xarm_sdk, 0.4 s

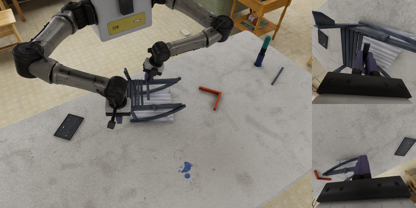R 541 -261 260, -3 -6 -100, -45 -89 7, 0. L 316 -10 184, -18 -35 -92, 41 82 -39, 11. Base. Camera 1137 -409 1064, -56 30 -77, 49 87 -2
right.set_servo_cartesian([541.3, -261.3, 260.2, 176.0, -0.3, -26.7])
right.set_gripper_position(0)
left.set_servo_cartesian([316.0, -9.7, 184.0, -157.1, -0.2, 153.4])
left.set_gripper_position(103)
base.move(0.0, 0.0, 0.0)

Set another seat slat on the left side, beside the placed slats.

right.set_servo_cartesian([541.3, -261.0, 260.0, 176.1, -0.3, -26.7])
right.set_gripper_position(3)
left.set_servo_cartesian([315.5, -9.9, 181.7, -157.1, -0.2, 153.4])
left.set_gripper_position(3)
base.move(-0.1, -0.1, 0.0)
